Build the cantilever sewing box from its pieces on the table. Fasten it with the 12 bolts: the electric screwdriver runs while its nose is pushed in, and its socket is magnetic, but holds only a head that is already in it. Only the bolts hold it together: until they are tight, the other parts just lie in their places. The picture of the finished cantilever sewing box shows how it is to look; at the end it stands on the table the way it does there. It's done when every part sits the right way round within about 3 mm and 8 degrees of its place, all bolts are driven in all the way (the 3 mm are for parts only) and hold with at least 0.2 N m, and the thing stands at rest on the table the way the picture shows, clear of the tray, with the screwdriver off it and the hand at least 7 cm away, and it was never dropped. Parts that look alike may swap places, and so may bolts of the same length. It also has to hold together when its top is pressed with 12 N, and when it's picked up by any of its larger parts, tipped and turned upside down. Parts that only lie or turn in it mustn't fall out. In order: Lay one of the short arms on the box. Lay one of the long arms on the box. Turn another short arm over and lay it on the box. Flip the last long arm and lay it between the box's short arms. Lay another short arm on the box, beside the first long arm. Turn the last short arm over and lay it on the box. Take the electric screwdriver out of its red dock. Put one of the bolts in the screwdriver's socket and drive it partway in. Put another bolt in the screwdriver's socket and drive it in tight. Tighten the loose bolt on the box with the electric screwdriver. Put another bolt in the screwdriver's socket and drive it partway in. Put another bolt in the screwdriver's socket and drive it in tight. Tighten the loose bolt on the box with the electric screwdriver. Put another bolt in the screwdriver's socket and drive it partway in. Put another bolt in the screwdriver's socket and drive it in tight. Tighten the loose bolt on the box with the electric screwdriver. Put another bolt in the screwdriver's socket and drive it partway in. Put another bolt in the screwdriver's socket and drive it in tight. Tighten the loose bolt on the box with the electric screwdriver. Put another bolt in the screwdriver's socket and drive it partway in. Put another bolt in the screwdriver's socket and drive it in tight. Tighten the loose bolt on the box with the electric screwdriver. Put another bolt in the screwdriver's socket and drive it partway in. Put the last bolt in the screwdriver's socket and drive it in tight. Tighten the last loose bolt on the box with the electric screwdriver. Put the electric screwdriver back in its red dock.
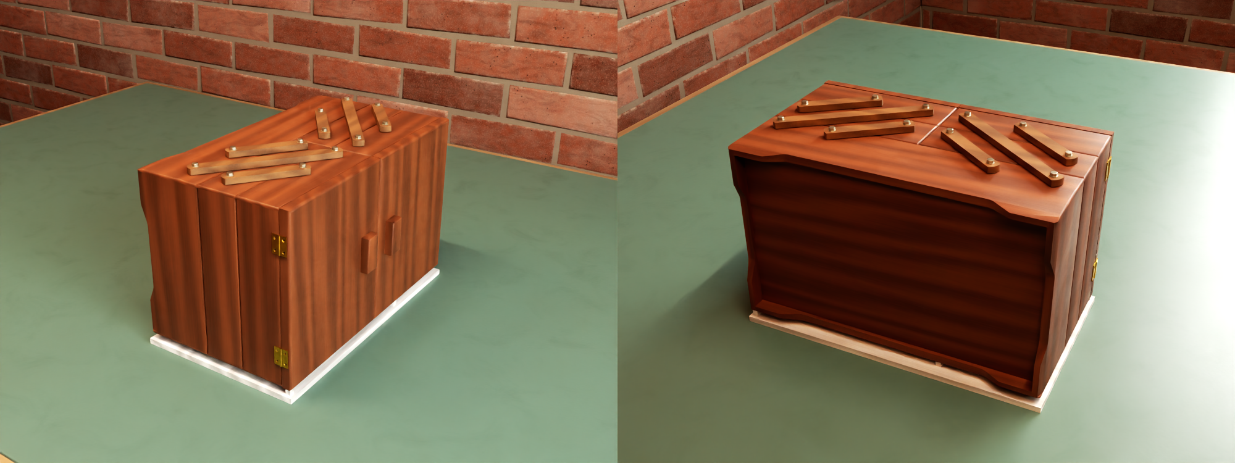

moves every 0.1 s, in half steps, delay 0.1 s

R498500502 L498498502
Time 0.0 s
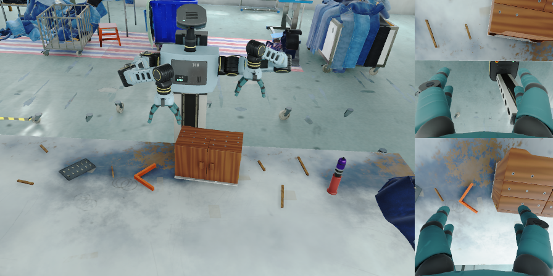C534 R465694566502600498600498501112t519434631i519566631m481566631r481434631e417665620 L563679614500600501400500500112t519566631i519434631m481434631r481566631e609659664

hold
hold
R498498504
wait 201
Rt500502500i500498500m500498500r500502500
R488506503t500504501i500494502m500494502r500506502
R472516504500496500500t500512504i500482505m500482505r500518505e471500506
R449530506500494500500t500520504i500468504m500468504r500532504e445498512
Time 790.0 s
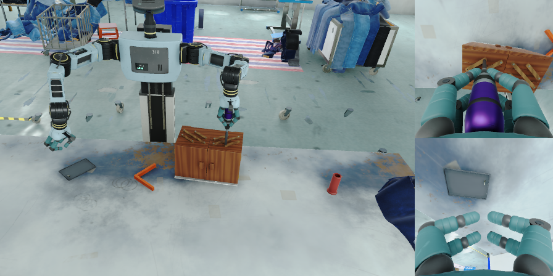C534 R347729554476596514446499416010t519487609i519513609m481513609r481488609e338655618 L534687560501600503400501500008t518512630i519488630m481495628r481505628e547651631

L499466512i512538470r502472480
L499476510i512538470r502472480
Li512538470r502472480
Li512538470r502472480
L500496502i512538470r502472480
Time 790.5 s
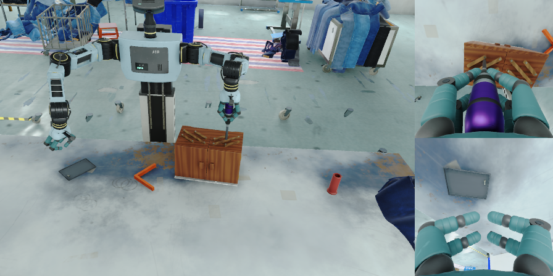C534 R347729554476596514446499416010t519487609i519513609m481513609r481488609e338655618 L535683561501600503400501500008t518512630i519488630m481495628r481505628e548649632

Li512538470r502472480
Li512538470r502472480
Li512538470r502472480
Li512538470r502472480
Li512538470r502472480
Li512538470r502472480
Li512538470r502472480
Li512538470r502472480
Li512538470r502472480
Li512538470r502472480
Li512538470r502472480
Li512538470r502472480
Li512538470r502472480
Li512538470r502472480
Li512538470r502472480
Li512538470r502472480
Li512538470r502472480
Li512538470r502472480
Li512538470r502472480
Li512538470r502472480
Li512538470r502472480
Li512538470r502472480
L493490509i512538470r502472480
L482478523i512538470r502472480
L467460539498498500500i512538470r502472480
L449442558i512538470r502472480
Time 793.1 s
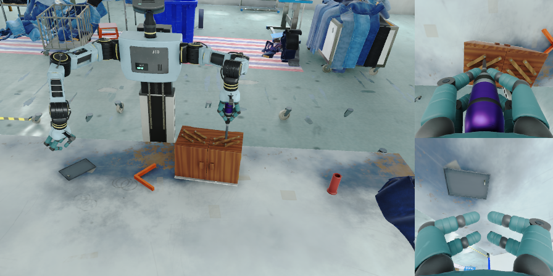C534 R347729554476596514446499416010t519487609i519513609m481513609r481488609e338655618 L533682562501600503400501500008t518512630i519488630m481495628r481505628e549649633

L438430571i512538470r502472480e516468527
L430422579i512538470r502472480e514456527
L429418583500500502500i512538470r502472480e510448529
L429416583i512538470r502472479e504446526
L431418581500500502500i512538470r502472479e498446524
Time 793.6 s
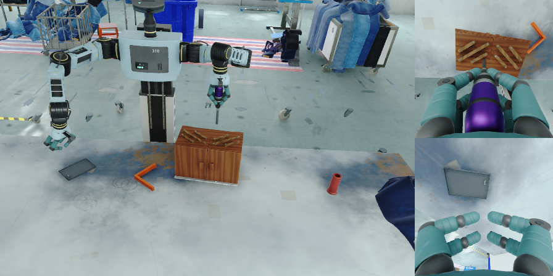C534 R347729555476596514446499416010t519487609i519513609m481513609r481487609e338655618 L520667577501600501400501500008t518512630i519488630m481495628r481505628e552641640

L436420577i512538470r502472479e494444522
L444432568i512538470r502472479e494448520
L456446555i512538470r502472479
L469464538i512538470r502472479e493468511
L482480523i512538470r502472479
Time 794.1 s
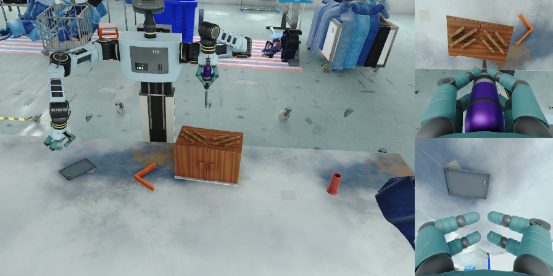C534 R347729554476596514446499416010t519487609i519513609m481513609r481488609e338655618 L508653591501600500400501500008t518512630i519488630m481495628r481505628e551631644

Li512538470r502472479
Li512538470r502472479
Lt498474483i512538470r502472479
Li512538470r502472479
Li512538470r502472479
Lt498475484i513537471r500470476
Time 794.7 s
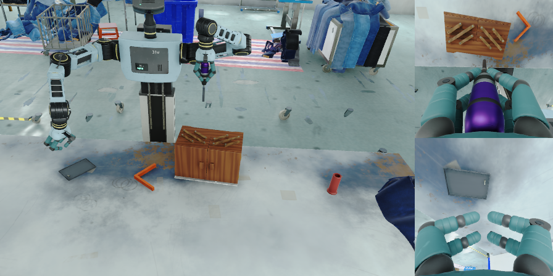C534 R347729554476596514446499416010t519487609i519513609m481513609r481488609e338655618 L507652592500600501400500500008t518512630i519488630m481495628r481505628e551630644

R500506502 L500504502i513537471
R500520502e504520496 L500518502i513537471e500520498
R500538504e504540496 L500536502i513537471e500538498
R500554504e502558498 L500552504i513537471e498558498
R500566502e502570498 L498564504i513537471e498568498
R500574502e504578498 L498572504i513537471e498576498
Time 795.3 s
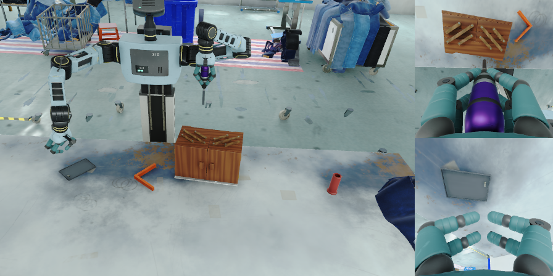C534 R347736554476596514446499416010t519487609i519513609m481513609r481488609e338663618 L507659592500600501400500500008t518512630i519488630m481495628r481504628e551638644

R500576502e504580498 L498574502i513537471e496578500
R500572504e502576498 L500572502i513537471e494576500
R500562502e502566498 L500562502i513537471e494568502
R498550504 L500548504i513537471e492554501
R498532502 L498528504i513537471
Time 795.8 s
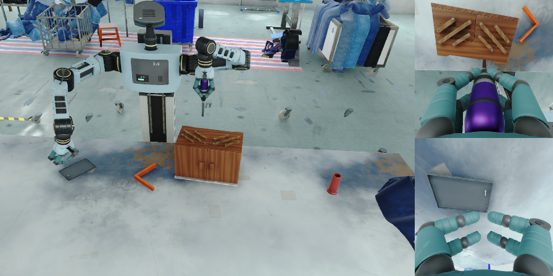C534 R347751554476596514446499416010t519487609i519513609m481513609r481488609e339678618 L507674592500600501400500500008t518512630i519488630m481495628r481504628e552653644

Li513537471
Li513537471
R500500504 Li513537471
Li513537471
Li513537471
L500498502i513537471
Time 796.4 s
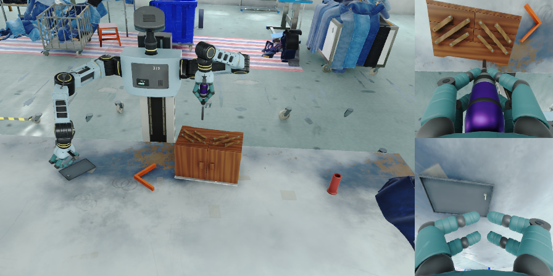C534 R347754554476596514446499416010t519487609i519513609m481513609r481488609e338680618 L507677592500600501400500500008t518512630i519488630m481495628r481504628e552655644

Li513537471
Li513537471
Li513537471
R500506502 Li513537471
R498522504 Li513537471
R493540507 Li513537471
R491552509500502500500 Li513537471
R491552509 Li513537471
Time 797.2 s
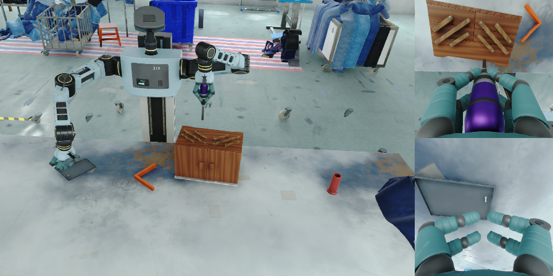C534 R346760555476596514446499416010t519487609i519513609m481513609r481488609e339683618 L507677592500600501400500500008t518512630i519488630m481495628r481504628e552655644

R495536508 Li513537471
Li513537471
R500504504 Li513537471
Li513537471
Li513537471
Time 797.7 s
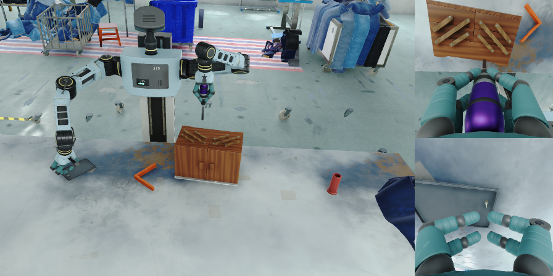C534 R346764556476596514446499416010t519487609i519513609m481513609r481488609e339685618 L507677592500600501400500500008t518512630i519488630m481495628r481504628e552655644

Li513537471
Li513537471
Li513537471
Li513537471
Li513537471
Li513537471
R500500502t500501500 Li513537471
R500504502 Li513537471
R500510502i500499500m500499500r500501500 Li513537471
R500512502 Li513537471
R500512502 Li513537471
R498512504t500501500 Li513537471
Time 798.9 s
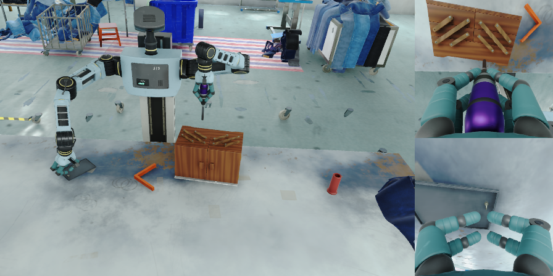C534 R346766556476596514446499416008t519488609i519512609m481512609r481488609e340686618 L507677592500600501400500500008t518512630i519488630m481495628r481504628e552655644

R498512504 Li513537471
R498514504 Li513537471
R498514504 Li513537471
R500512504 Li513537471
R500508502 Li513537471
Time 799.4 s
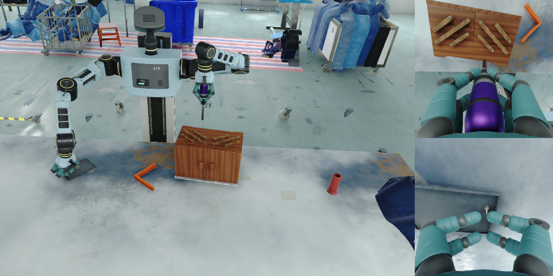C534 R345769556476596514446499416007t519489609i519512609m481512609r481488609e341687618 L507677592500600501400500500008t518512630i519488630m481495628r481504628e552655644

R500506502 Li513537471
R500506502 Li513537471
R500506502 Li513537471
R500506502 Li513537471
R500498502 Li513537471
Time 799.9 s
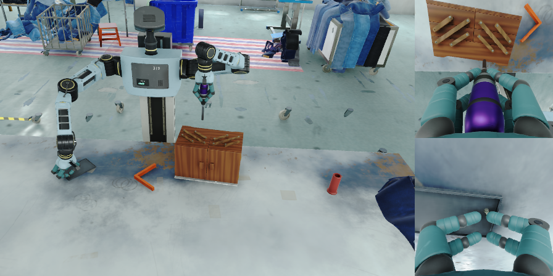C534 R346770556476596514446499416006t519489608i519511608m481512609r481488609e341688617 L507677592500600501400500500008t518512630i519488630m481495628r481504628e552655644

Rt500499501 Li513537471
Li513537471
Ri500500501 Li513537471
Li513537471
Li513537471
Li513537471
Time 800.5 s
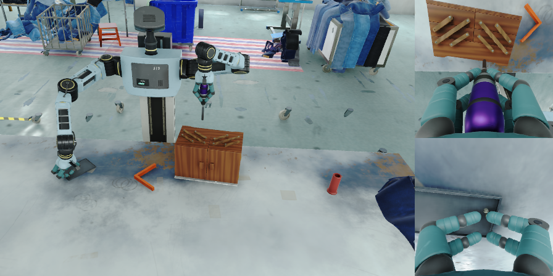C534 R346770556476596514446499416007t519488609i519511609m481512609r481488609e341688618 L507677592500600501400500500008t518512630i519488630m481495628r481504628e552655644

Li513537471
R500500504 Li513537472
R500504504 Li513537472
R498506504t500505500i500495500m500495500r500505500 Li513537472
Li513537471
Rt500505500i500495500r500505500 Li513537471
Rt500504500i500496500m500495500r500504500 Li513537472
Rt500501500i500498500m500498499r500502499 Li513537472
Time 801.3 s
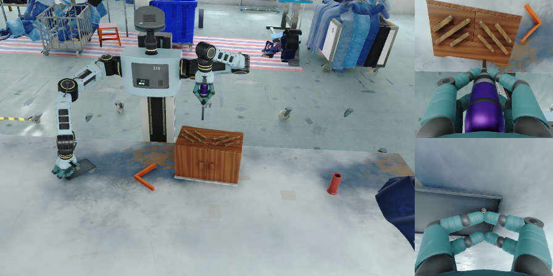C534 R346771556476596514446499416000t519495608i519506608m481507609r481493609e341688618 L507677592500600501400500500008t518512630i519488630m481495628r481504628e552655644

R500502502t500501499i500497498m500496497r500504497 Li513537472
R500500502 Li513537472
R502498502t500502499r500504497 Li513537472
R502496500t500502500i500497499 Li513537472
Rm500496498 Li513537472
R502498500t500502499i500496498m500496497r500505497 Li513537472
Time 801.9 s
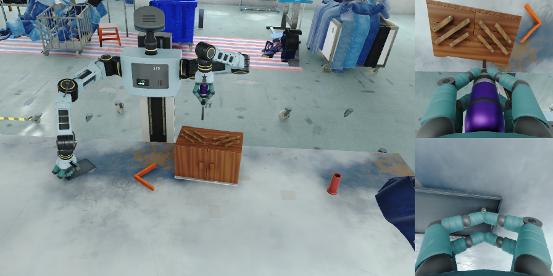C534 R346770556476596514446499416000t519495608i519505608m481506608r481494609e341688617 L507677592500600501400500500008t518512630i519488630m481495628r481504628e552655644

R502498500t500503498m500495497 Li513537472
Ri500495496m500494496r500506496 Li513537472
Li513537472
R500500502496500496500t500502499i500497498m500496498r500504498 Li513537472
R500502502489502483500t500501500i500499500m500499500r500501500 Li513537472
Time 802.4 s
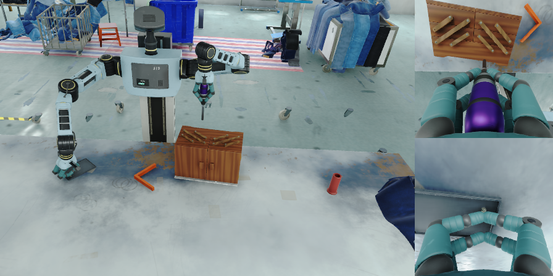C534 R346770555476596514446499416000t519495608i519505608m481506608r481494609e342688617 L507677592500600501400500500008t518512630i519488630m481495628r481504628e552655644

R500504502480502470500t500498500i500502500m500502500r500498500 Li513537472
R500506502475500462500t500496500i500504500m500504500r500496500 Li513537472
R500506502473500464500t500494500i500506500m500505499r500495499 Li513537472
R500502502480500474500t500495500i500505500m500504500 Li513537472
Rr500497500 Li513537472
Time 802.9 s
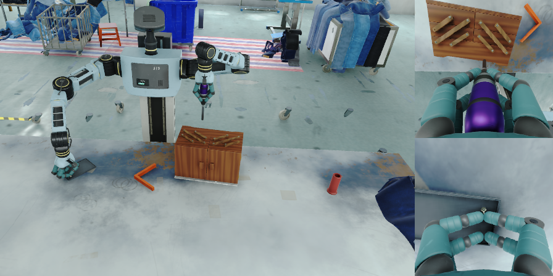C534 R347772555496600500445498416003t519490609i519509609m481509608r481490609e331688625 L507677592500600501400500500008t518512630i519488630m481495628r481504628e552655644

R500500502496500494500m500503501 Li513537472
Rm500503502 Li513537472
Rm500504502 Li513537472
Rm500504503 Li513537472
Li513537472
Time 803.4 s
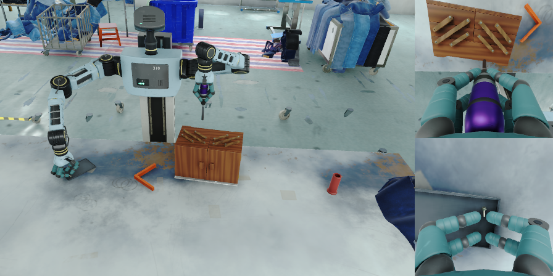C534 R347771555500600497445498417007t519488609i519511609m481511607r481488609e330688626 L507677592500600501400500500008t518512630i519488630m481495628r481504628e552655644

Rm500505504 Li513537472
Li512537472
Li512537472
Rm500505504 Li512537472
R498502500m500506505 Li512537472
R498508500 Li512537472
R498512500t500505500i500496500m500498503r500505500 Li512537472
Rm500497502 Li512537472
Ri500496500m500497502r500505500 Li512537472
Rt500504500i500496500m500497502r500504501 Li512537472
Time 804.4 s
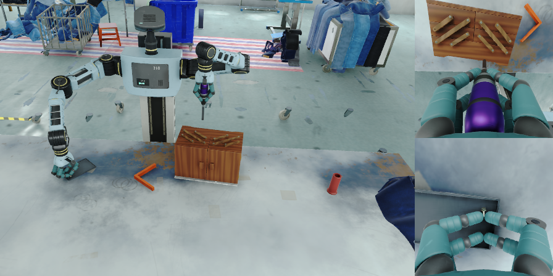C534 R347772554500600497445498417000t519493609i519508609m481506607r481493608e330689626 L507677592500600501400500500008t518512630i519488630m481495628r481504628e552655644

Rt500501500i500499500m500501502r500500501 Li512537472
Rt500502499i500497498m500498500r500503499 Li512537472
Rt500502498i500496497m500497499 Li512537472
Ri500497498r500504499 Li512537472
R500506504 Li512537472
R500504504r500504499 Li512537472
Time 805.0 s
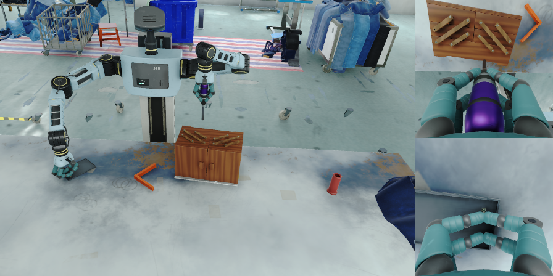C534 R347772554500600497445498417000t519495608i519505608m481505607r481493607e330689626 L507677592500600501400500500008t518512630i519488630m481495628r481504628e552655644

Rt500502499i500497498m500497499r500504498 Li512537472
R498502504i500496498m500496498r500505498 Li512537472
Li512537472
R498500504 Li512537472
Li512537472
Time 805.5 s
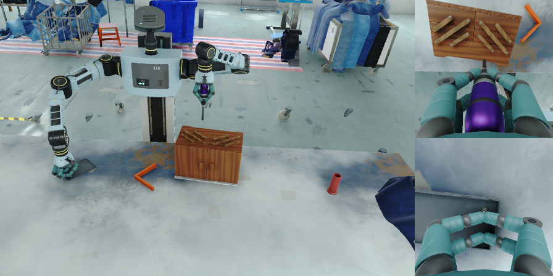C534 R347772555500600497445498417000t519495608i519505608m481505607r481494608e330688626 L507677592500600501400500500008t518512630i519488630m481495628r481504628e552655644

R498500502t500503498i500496497 Li512537472
Li512537472
R500498502 Li512537472
Li512537472
Li512537472
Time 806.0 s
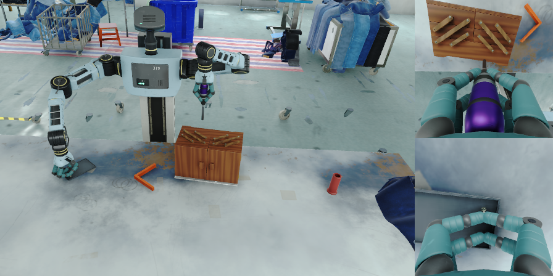C534 R347772555501600498445498417000t519495608i519505608m481506608r481494608e330688626 L507677592500600501400500500008t518512630i519488630m481495628r481504628e552655644

R498496502m500495497 Li512537472
R498494502 Li512537472
R500490502 Li512537472
R502486502i500496498 Li512537472
R502482502r500506496 Li512537472
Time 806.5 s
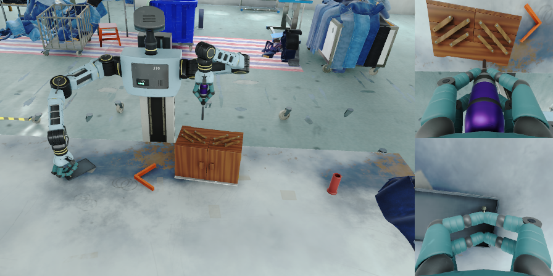C534 R347771554501600497445498417000t519496608i519504607m481505608r481494608e329688626 L507677592500600501400500500008t518512630i519488630m481495628r481504628e552655644

R500478502 Li512537472
R500480502 Li512537472
R500486502m500495497 Li512537472
R500492502 Li512537472
Li512537472
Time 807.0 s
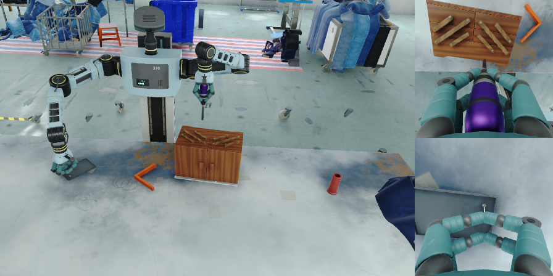C534 R347767554501600497445498417000t519496608i519504608m481506608r481494608e329686627 L507677592500600501400500500008t518512630i519488630m481495628r481504628e552655644

Li512537472
Li512537472
Li512537472
Li512537472
Li512537472
Li512537472
Li512537472
Li512537472
R500496502t500502499r500505497 Li512537472
R502490502t500499500i500500499m500499499r500501498 Li512537472
R502486502t500494501i500506501m500504501r500496500 Li512537472
R502488504t500492501i500508501m500507501r500493500 Li512537472
Li512537472
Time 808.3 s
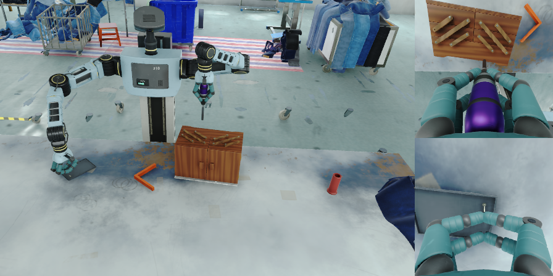C534 R347766554501600497445498417000t519492608i519507608m481507608r481492609e328686627 L507677592500600501400500500008t518512630i519488630m481495628r481504628e552655644

Ri500505501 Li512537472
Rm500502500 Li512537472
Li512537472
Li512537472
R500498502500498500500 Li512537472
Li512537472
Li512537472
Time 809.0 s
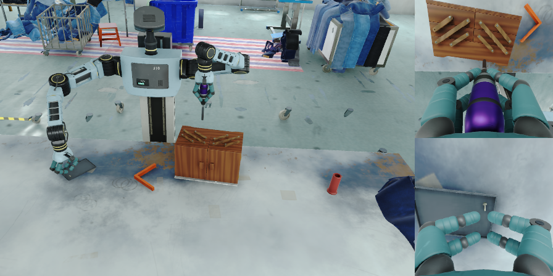C534 R347765555501600498445498416010t519487609i519513609m481513609r481487609e328686627 L507677592500600501400500500008t518512630i519488630m481495628r481504628e552655644

Li512537472
Li512537472
Ri500499500r500501500 Li512537472
R500502502504500506500 Li512537472
R502504502511500517500t500501500m500499500 Li512537472
R502508500518500526500t500501499i500498499m500498499r500501499 Li512537472
R502510500523500534500t500501500i500499500m500499500r500501500 Li512537472
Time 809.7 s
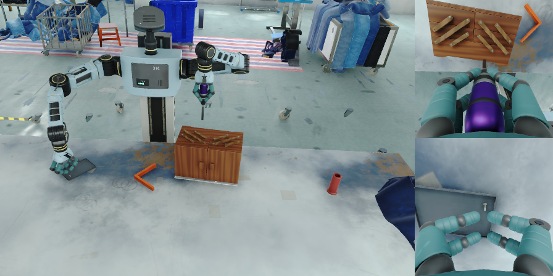C534 R347766555496600501446499416008t519488609i519512609m481512609r481488609e332686624 L507677592500600501400500500008t518512630i519488630m481495628r481504628e552655644

R500510500522500532500 Li512537472
R500508500518500528500 Li512537472
R500508502511500517500 Li512537472
R500508504 Li512537472
R498508504 Li512537472
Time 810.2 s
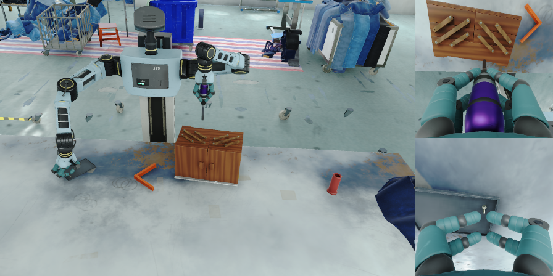C534 R347768555478596514446500416007t519488609i519512609m481512609r481489609e342688617 L507677592500600501400500500008t518512630i519488630m481495628r481504628e552655644

R498506502500500502500 Li512537472
R498506502 Li512537472
R500506502 Li512537472
R500506504 Li512537472
R500506504 Li512537472
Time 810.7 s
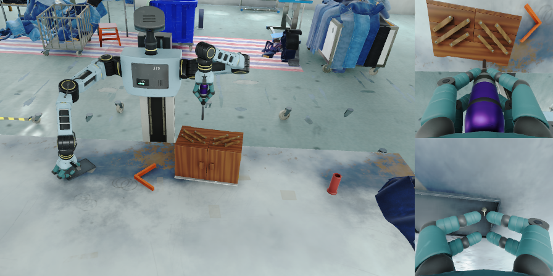C534 R347770555476596515446500416007t519488609i519512609m481512609r481489609e343689617 L507677592500600501400500500008t518512630i519488630m481495628r481504628e552655644

R500506504 Li512537472
R500498502 Li512537472
Li512537472
Li512537472
Rt500499501 Li512537472
